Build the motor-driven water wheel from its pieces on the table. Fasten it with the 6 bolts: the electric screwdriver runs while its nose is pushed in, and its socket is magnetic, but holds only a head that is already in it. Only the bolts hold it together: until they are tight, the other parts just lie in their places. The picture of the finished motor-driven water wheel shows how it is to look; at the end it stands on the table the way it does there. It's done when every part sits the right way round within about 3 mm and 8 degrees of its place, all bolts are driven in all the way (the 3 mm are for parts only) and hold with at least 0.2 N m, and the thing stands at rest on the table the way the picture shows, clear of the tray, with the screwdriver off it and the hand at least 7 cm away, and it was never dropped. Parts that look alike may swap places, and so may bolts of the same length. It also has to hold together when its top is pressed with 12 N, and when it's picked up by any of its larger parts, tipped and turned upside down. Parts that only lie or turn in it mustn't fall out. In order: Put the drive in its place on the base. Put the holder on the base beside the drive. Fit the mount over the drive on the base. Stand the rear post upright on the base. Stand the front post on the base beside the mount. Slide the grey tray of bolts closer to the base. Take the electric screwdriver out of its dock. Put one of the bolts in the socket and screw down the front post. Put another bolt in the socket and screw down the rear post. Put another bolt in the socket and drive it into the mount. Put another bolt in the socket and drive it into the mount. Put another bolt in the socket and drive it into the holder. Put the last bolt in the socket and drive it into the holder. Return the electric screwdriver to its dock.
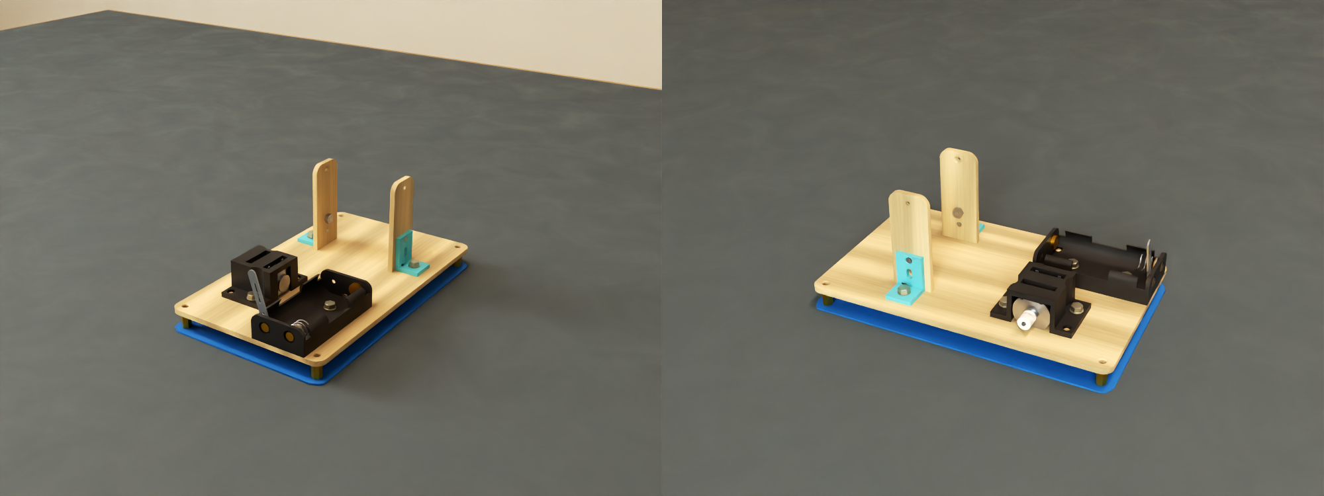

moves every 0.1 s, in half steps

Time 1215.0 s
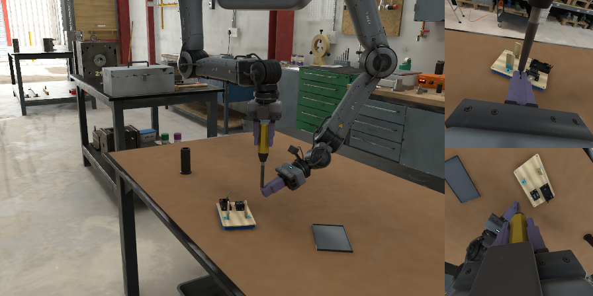C517 R533588551500600500403500525032e477534622 L534627552416542465462501592002e623527578

hold
hold
hold
R500500500
R500498500
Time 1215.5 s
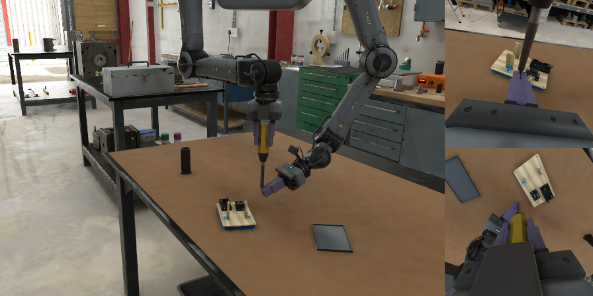C517 R533588551499600500403500525032e477534622 L534627552416542465462501592002e623527578

R500498500
R500496500
hold
hold
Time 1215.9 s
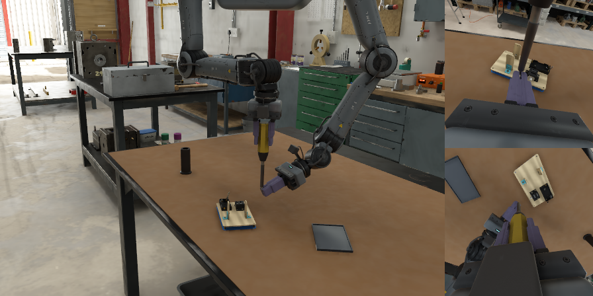C517 R533587552500600500403500525032e476534622 L534627552416541465462501592002e623527579

hold
hold
hold
hold
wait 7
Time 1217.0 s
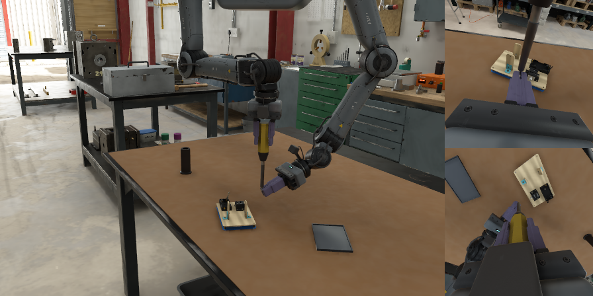C517 R533587552500600500403500525032e476534622 L534627552416541465462501592002e623527579

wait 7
R500496500
hold
hold
hold
R501496497
hold
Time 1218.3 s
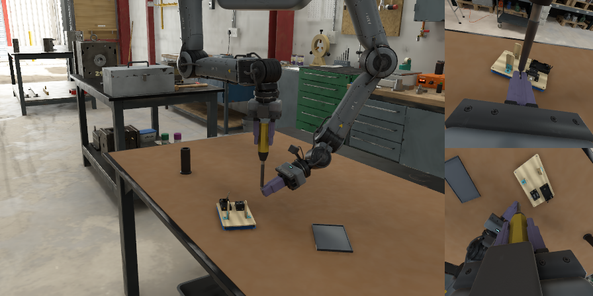C517 R533587551500600500403500525032e477534622 L534627552416541465462501592002e623527579

hold
hold
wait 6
R500500500
R498502501
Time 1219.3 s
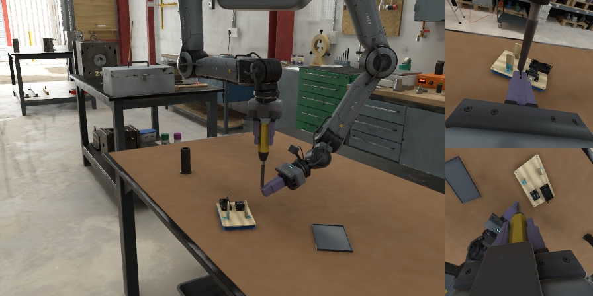C517 R533587551500600500403500525032e477534622 L534627552416541465462501592002e623527579

R499502503
R501502502500502500500
R502502499500510500500
R501502497500526500500
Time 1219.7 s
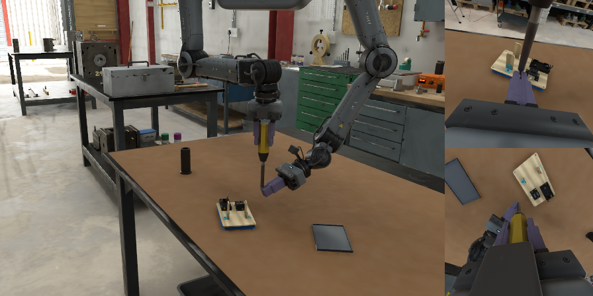C517 R533588551500600500405500531032e477534622 L534627552416541465462501592002e623527579

R500502500500538500500
R500500500500542500500
R501500502500544500500 L500498500499500503500
R500500500499544498500
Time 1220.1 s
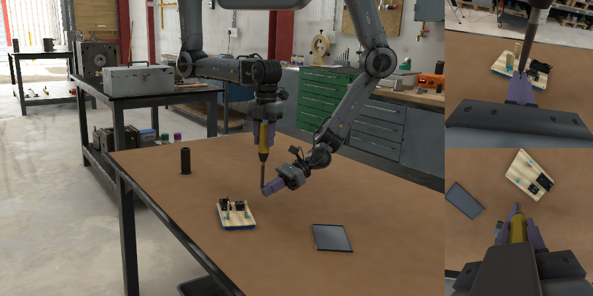C517 R533588552499600500420499560032e476534621 L534627552416541464462501592002e623527579

R498500501499542498500
R498498501500544500500
R500498500500544500500
R497500499500544500500
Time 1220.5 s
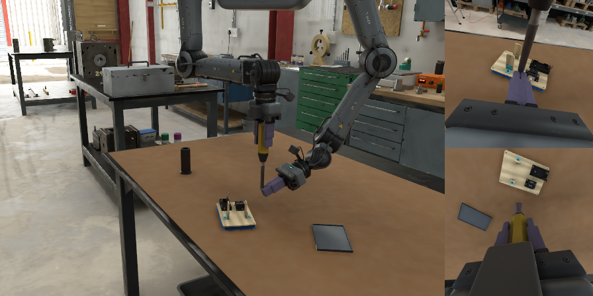C517 R533588552500600500441500581032e476534620 L534627552416540465462501592001e623527579

R499500498501542502500
R499498498500542500500
R500498500498544501500
R500500500499544503500
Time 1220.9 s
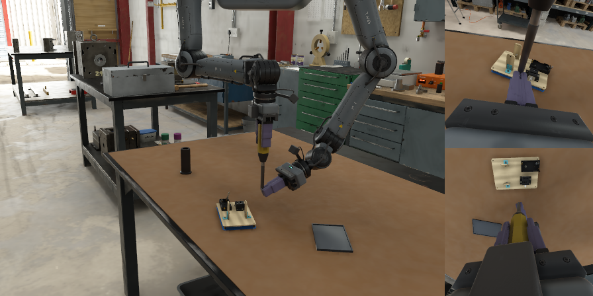C517 R533588552500600500475500597031e475534619 L534627552416540464462501592000e623527579

R500500500501542502500
R502498499497542499500
R501498502500544500500
R500498500500544500500
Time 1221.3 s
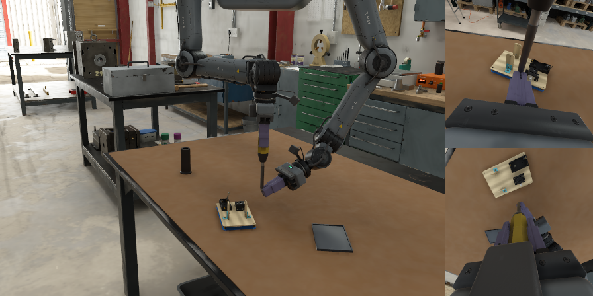C517 R533588552499600500509500600031e476534617 L534627552416540465462501592000e623527579

R500498500500542500500
R500500500500542500500
R498500501500534500500
R500498500
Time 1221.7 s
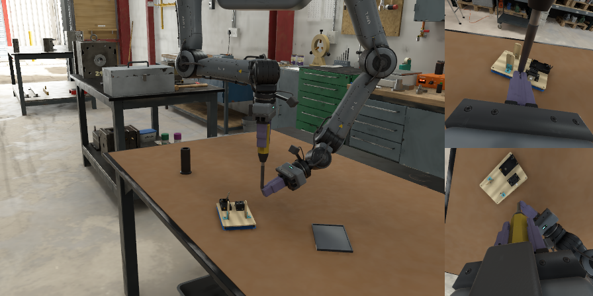C517 R533588552500600500536500593032e476533615 L534627552416540464462501592001e623527579

R500498500500500500500
hold
hold
hold
hold
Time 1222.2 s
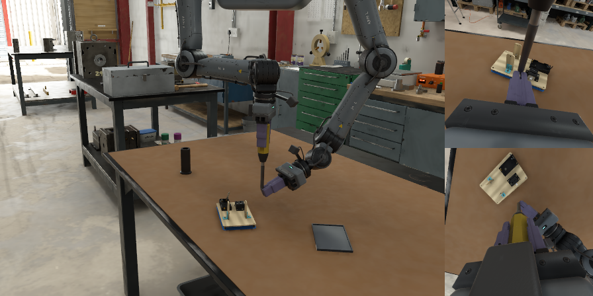C517 R533588552499600500535500594032e476533615 L534627552416540464462501592002e623527579

hold
hold
hold
hold
